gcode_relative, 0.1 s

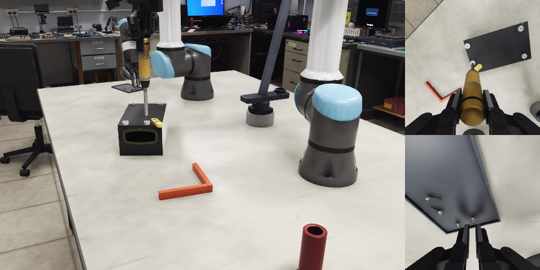R 281 -637 40, 1 41 -91, -100 5 1, 9. L 455 100 324, 1 0 -100, -64 -77 0, 30. Camera 755 1112 471, -40 -84 -36, -91 42 1

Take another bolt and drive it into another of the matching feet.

T1 G91 G1 X-0.2 Y-0.4 Z-2.3 A0.0 B0.0 C0.0 S9.3
T2 G91 G1 X0.0 Y0.0 Z0.0 A0.0 B0.0 C0.0 S0.3
